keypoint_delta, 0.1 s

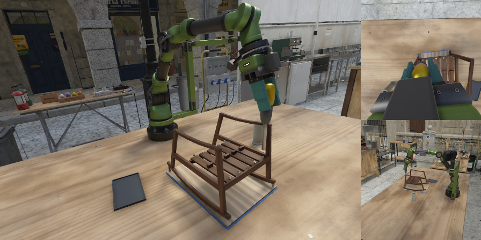R 213 143 452, 21 94 -28, -78 -1 -62, 38. Camera 416, -3 35 94, 100 9 0

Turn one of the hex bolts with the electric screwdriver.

R500501500492500494508500506
